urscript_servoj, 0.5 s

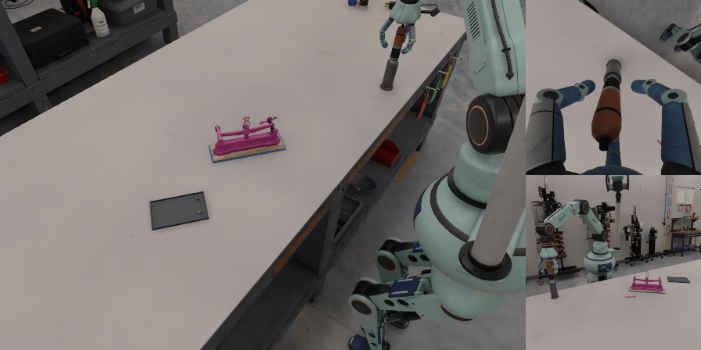R joints 51 40 75 7 58 -144, 367 -475 172, 1 -3 -100, 1 100 -3, 60, tips 0 -38 146, 33 19 146, -33 19 147. Torso joints 253. Base. Camera -11 782 836, 41 -55 -73, -80 -60 -1
servoj([0.8925, 0.7068, 1.3032, 0.1273, 1.0070, -2.5133])
rq_move(148)
set_thumb([0.000, -0.038, 0.146])
set_index([0.033, 0.019, 0.146])
set_middle([-0.033, 0.019, 0.147])
set_torso([0.253])
set_base([0.000, 0.000, 0.0000])

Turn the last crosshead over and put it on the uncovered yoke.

servoj([0.9088, 0.6285, 1.2043, 0.1184, 1.1861, -2.5060])
set_middle([-0.032, 0.019, 0.146])
